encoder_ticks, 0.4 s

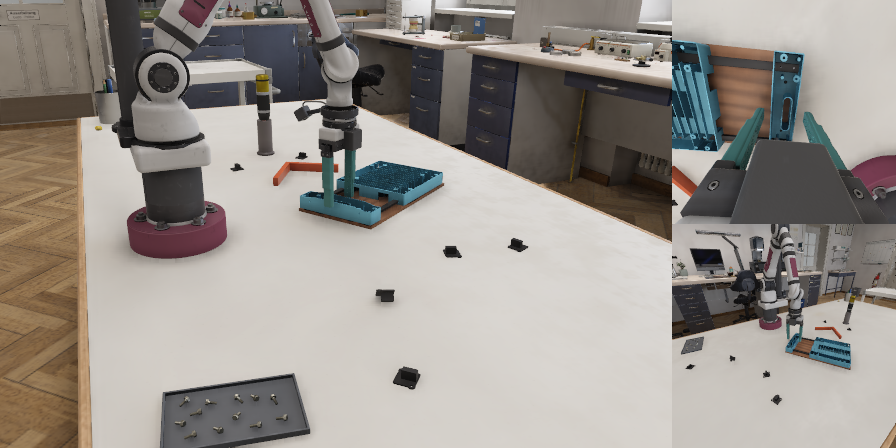R joints 2 30 128 -6 26 48, 307 -12 805, 0 0 -100, -84 -54 0, 58. Camera -107 -1009 1186, 35 86 -38, 93 -38 0
2073,2385,3508,1977,2340,2594,58

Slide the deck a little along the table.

2073,2416,3508,1989,2300,2600,58
